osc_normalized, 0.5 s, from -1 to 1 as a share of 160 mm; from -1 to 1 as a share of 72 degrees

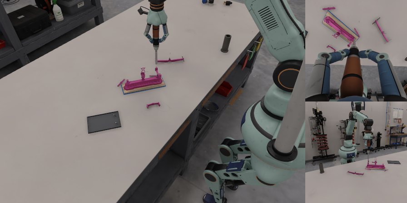R 553 5 249, -1 -2 -100, -45 -89 2, 22, tips 0 -26 146, 14 6 142, -15 7 142. Base. Camera -13 787 836, 42 -55 -73, -80 -60 -1

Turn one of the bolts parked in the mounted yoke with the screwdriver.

[0.028, -0.006, -0.013, 0.011, 0.002, 0.517, 0.90, 0.000, 0.000, 0.000, 0.000, 0.000, 0.000, 0.000, 0.000, 0.000, 0.000, 0.000, 0.000]
